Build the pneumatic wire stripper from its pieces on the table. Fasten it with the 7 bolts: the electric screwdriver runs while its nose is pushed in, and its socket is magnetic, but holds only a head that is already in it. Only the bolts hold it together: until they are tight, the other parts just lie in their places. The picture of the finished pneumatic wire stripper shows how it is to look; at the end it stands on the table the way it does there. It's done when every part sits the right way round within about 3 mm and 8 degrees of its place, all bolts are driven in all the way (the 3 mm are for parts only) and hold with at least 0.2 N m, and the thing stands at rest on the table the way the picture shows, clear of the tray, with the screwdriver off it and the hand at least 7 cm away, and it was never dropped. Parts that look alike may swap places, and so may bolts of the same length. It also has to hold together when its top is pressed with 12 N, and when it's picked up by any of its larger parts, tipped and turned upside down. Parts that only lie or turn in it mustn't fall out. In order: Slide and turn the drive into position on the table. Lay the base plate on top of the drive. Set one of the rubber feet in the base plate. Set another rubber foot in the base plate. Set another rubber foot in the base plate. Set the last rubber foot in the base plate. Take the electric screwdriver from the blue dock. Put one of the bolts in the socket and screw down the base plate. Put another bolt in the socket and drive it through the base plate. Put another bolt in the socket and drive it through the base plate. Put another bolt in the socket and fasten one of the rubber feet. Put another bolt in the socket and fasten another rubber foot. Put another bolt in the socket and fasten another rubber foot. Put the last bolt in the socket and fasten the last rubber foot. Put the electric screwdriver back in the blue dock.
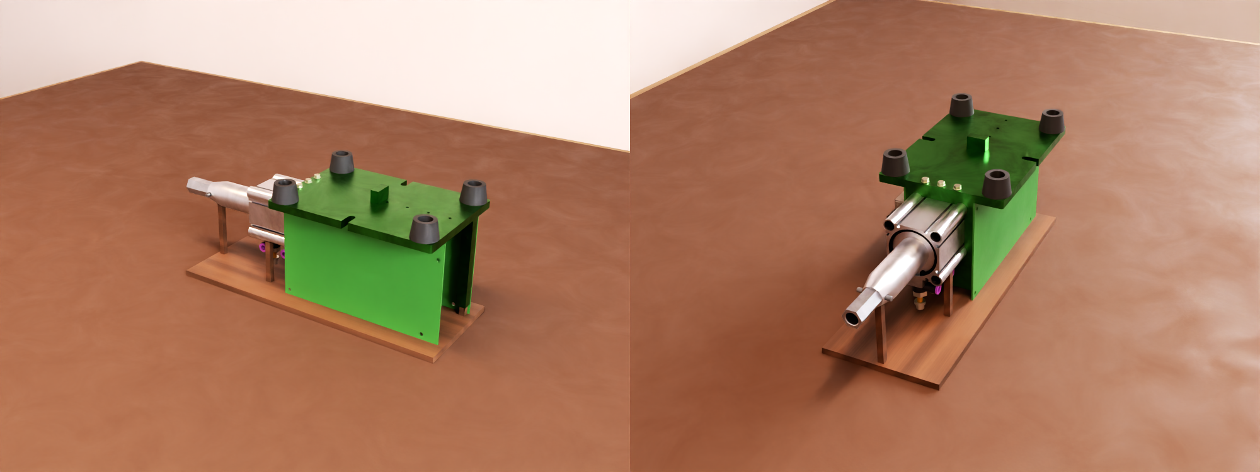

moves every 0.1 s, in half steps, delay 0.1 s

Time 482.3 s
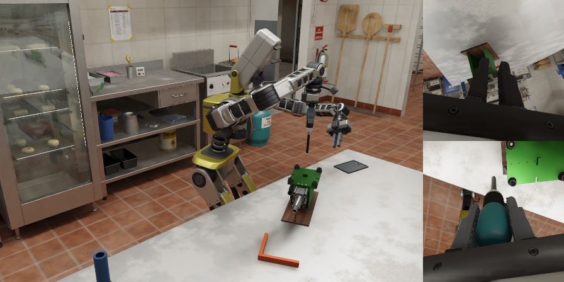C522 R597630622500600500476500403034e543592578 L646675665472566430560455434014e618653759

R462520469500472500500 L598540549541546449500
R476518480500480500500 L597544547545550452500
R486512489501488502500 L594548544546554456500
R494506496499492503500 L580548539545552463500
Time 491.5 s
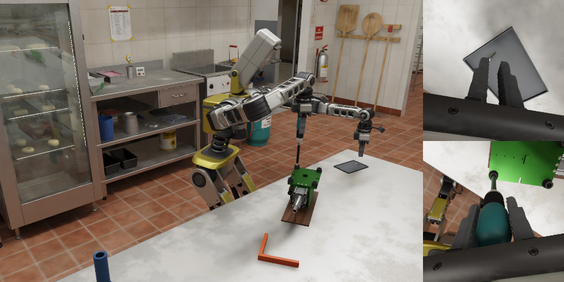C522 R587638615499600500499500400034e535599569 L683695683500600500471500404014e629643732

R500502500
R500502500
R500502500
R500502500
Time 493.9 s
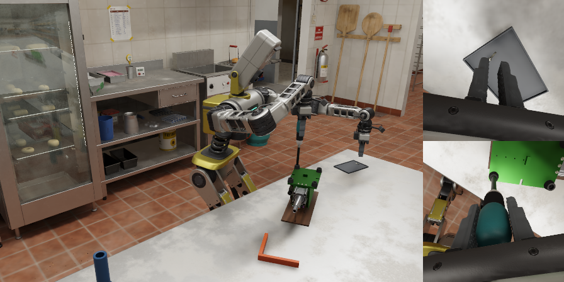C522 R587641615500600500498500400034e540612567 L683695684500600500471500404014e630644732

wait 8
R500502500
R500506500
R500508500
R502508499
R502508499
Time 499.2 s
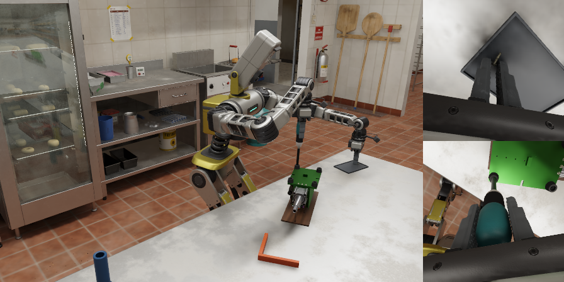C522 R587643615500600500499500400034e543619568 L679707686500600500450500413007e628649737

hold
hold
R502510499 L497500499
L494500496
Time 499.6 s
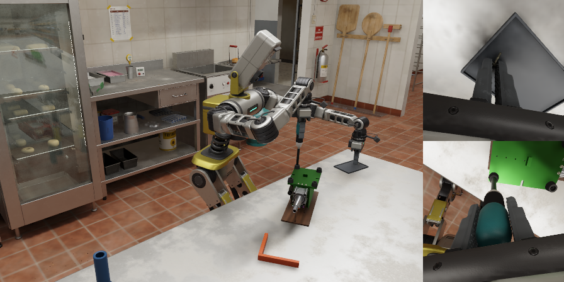C522 R587643615500600500499500400034e543619568 L679707686500600500450500413006e628649737

L491502495
L491504495
L494504496
hold
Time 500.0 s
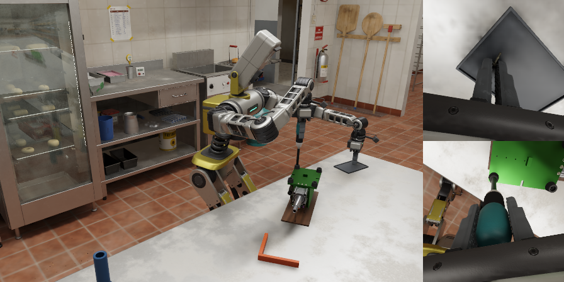C522 R587643615500600500499500400034e543619568 L677707685501600500450500413006e627650737

L499502498501500502506
hold
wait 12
L500502500
hold
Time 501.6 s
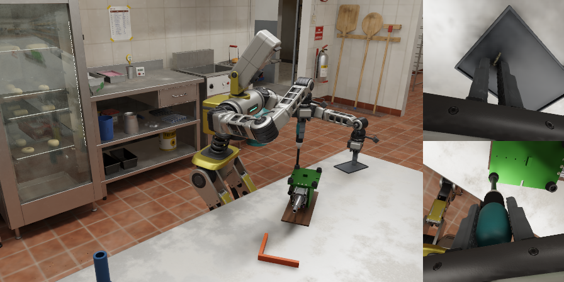C522 R587643615500600500499500400034e543619568 L677707685500600500450500413012e627650737

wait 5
R502508499 L502494499
R502506499e495494498 L503484497500500500497
R500500500 L510464493
R501492502e493480499 L517446488
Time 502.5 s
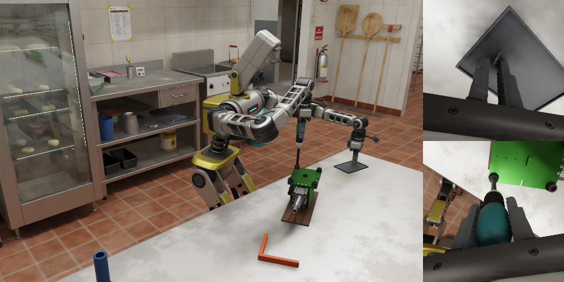C522 R587643615500600500499500400034e542618568 L677706685500600500450500413009e628649737

R503480503500502500500e495466502 L519448488
R506466504500506500500e494454507 L516466491
R517448514500512500500e502438519 L509484496
R533444525500520500500e511426535 L504494498
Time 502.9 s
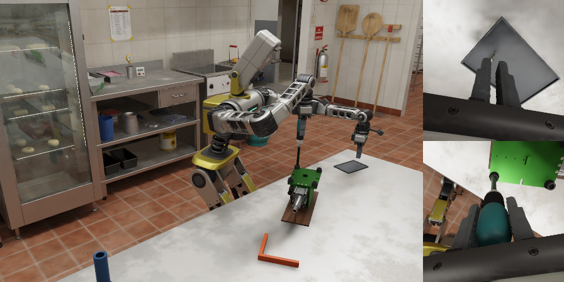C522 R588639616500600500497500400034e541611568 L681696682500600500450500413009e629644733

R551442537500526500500e519418553
R562444547499532498500e524414570
R571452552499534498500e527418582
R576462550501534497500e536442587
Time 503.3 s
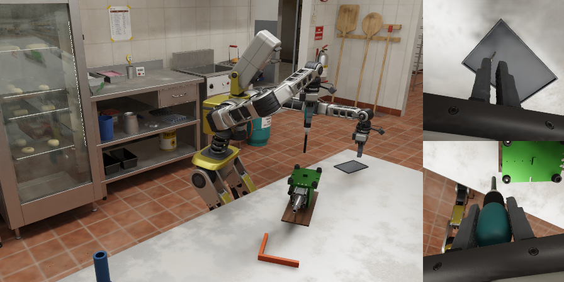C522 R598627623499600500478500402034e545595579 L681695682500600500450500413009e629644732

R572478545501534497500
R559494540499530498500
R541504528499522498500
R522508516500514500500
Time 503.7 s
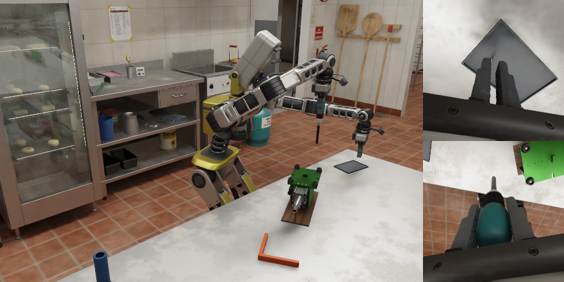C522 R613622633500600500455500411034e554587596 L681695682500600500450500413009e629644732

R509506505500508500500
hold
R500500500
hold
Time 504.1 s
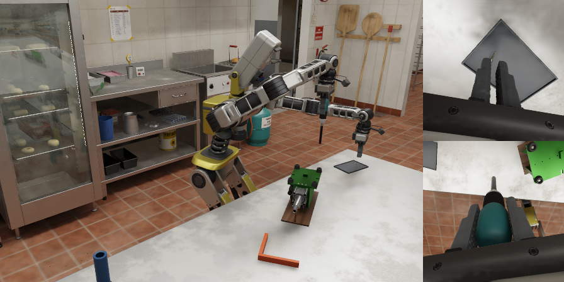C522 R616623635500600499449500414034e556588599 L681695682500600500450500413009e629644732

hold
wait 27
L500502500500500500505
L501510497500502500500
L501520497500506500497
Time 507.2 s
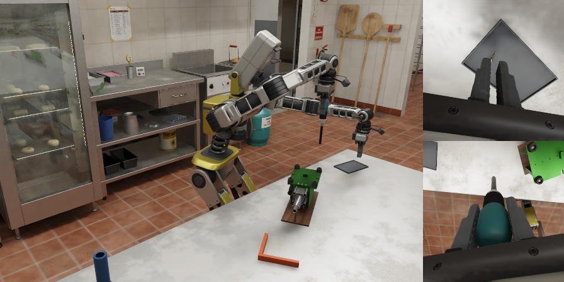C522 R616623635500600499449500414034e556588599 L681695682500600500450500413014e629644732

L499534498500508500500
L497542499500510500500
L499540498
L499532498500504500500
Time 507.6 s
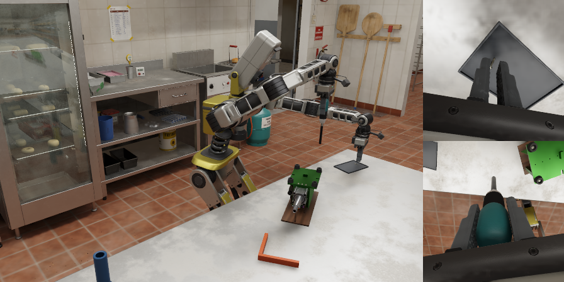C522 R616623635500600499449500414034e556588599 L681702682500600500446500416011e629647732

L500522500
L501512502
hold
hold
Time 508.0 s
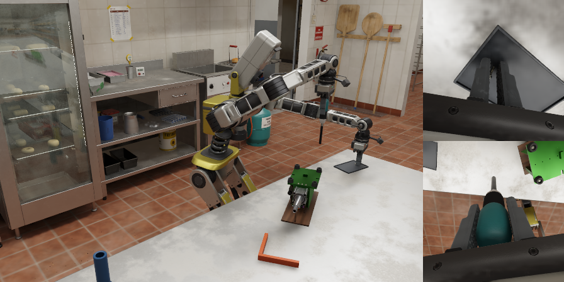C522 R616623635500600499449500414034e556588599 L681707682500600500444500417011e629649731

L500500500500500500497
hold
L500500500500500500497
hold
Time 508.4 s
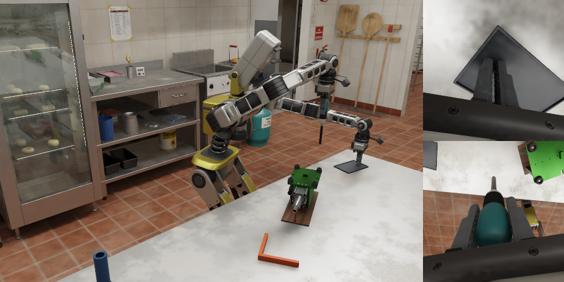C522 R616623635500600499449500414034e556588599 L681707682500600500444500417005e629649731

hold
hold
hold
L500500500500500500505
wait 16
L497494499498498501500
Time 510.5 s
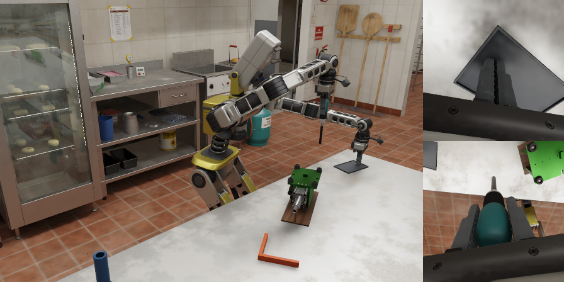C522 R616623635500600499449500414034e556588599 L681707682500600500444500417002e629649731

L495484498496496502500
L484468489489486505500
L469452479481474511500
L449444468471458519500
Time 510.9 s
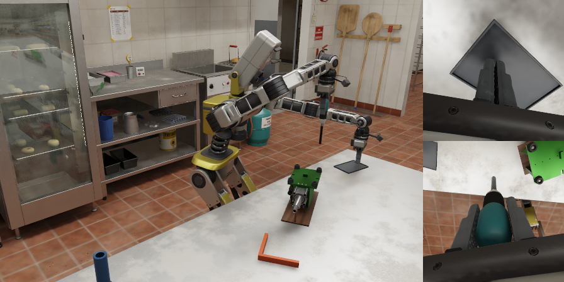C522 R616623635500600499449500414034e556588599 L679702680498600494451494413002e629648733

L431440458464448527500
L417442451460442533500
L411446445460442539500
L409450442461444545500
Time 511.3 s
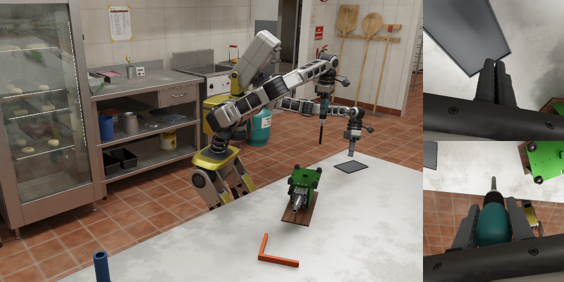C522 R616623635500600500449500414034e556588599 L664690671486593465491464407002e626649743

L408450440462446552500
L408452440464448557500
L409454442466452561500
L409456442467458565500
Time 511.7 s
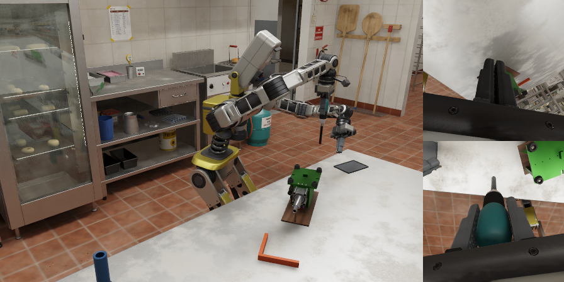C522 R616623635500600500449500414034e556588599 L644679658474571435543448426002e621655753

L407456442468464566500
L408458440470468570500
L414460439472474571500
L427468443474480570500
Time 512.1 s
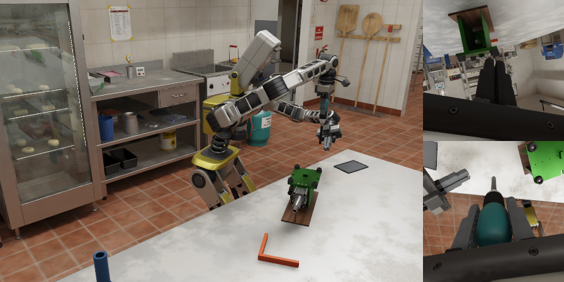C522 R616623635500600499449500414034e556588599 L625670646466539414581466453002e615662758

L443476451477484562500
L462486464483490547500
L479492477489496531500
L491496489494498516500
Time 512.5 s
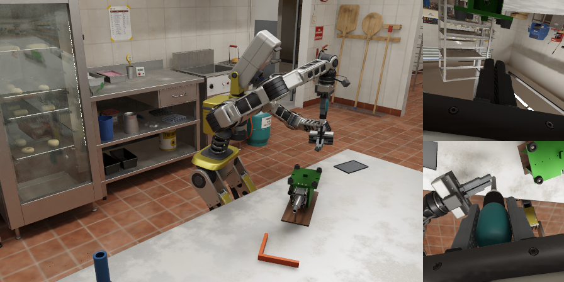C522 R616623635500600499449500414034e556588599 L614665636465511407593497464002e610671755

L497500497
hold
hold
hold
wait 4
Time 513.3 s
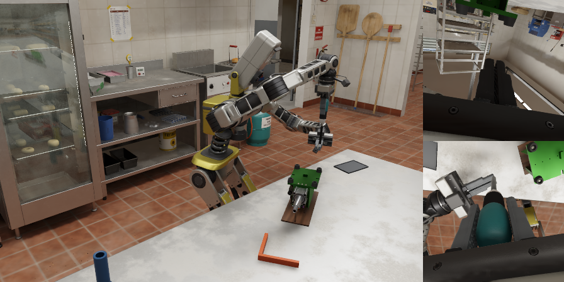C522 R616623635500600499449500414034e556588599 L613665635465508407594500465002e609673754

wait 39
R496500502
R495502502
R493502505
R492504506
R493508503
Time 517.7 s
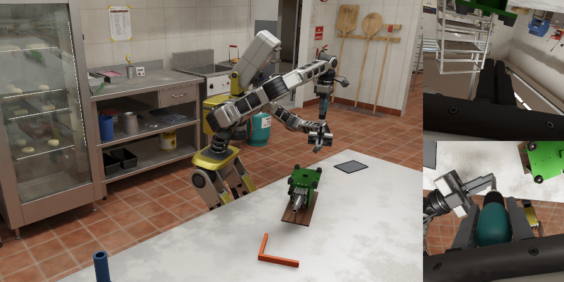C522 R615624635500600499449500414034e556588599 L613665635465508407594500465002e609673754

R498512501
R500514500
R500516500
R500514500
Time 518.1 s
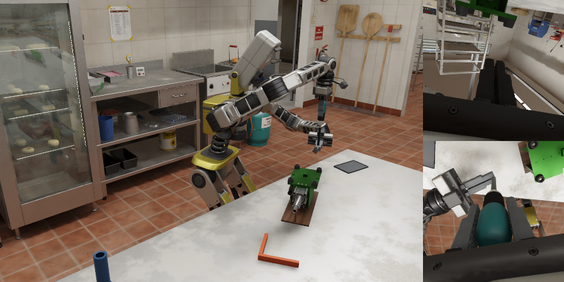C522 R614626636500600500449500414034e555588597 L613666635465509407594500465002e609673754

R500510500
R500510500
R501510502
L500494500498500501505
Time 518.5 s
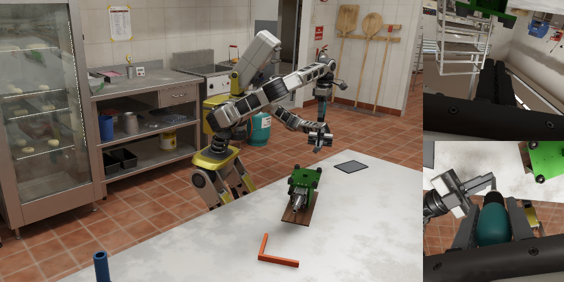C522 R614627636500600499449500414034e555589597 L613666636465509407594500465002e609673754

hold
R501502502
R500496500
L499496498498500501505
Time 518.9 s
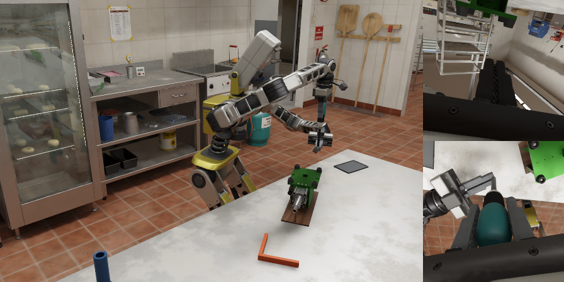C522 R614627636500600499449500414034e556589597 L613665636465509407594500465003e609673754

hold
R501502502
hold
Re523544488
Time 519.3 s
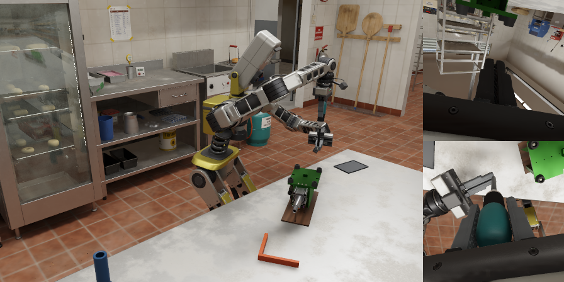C522 R614627636500600499449499414034e556589597 L613665635465508407594500465002e609673754

hold
hold
hold
hold
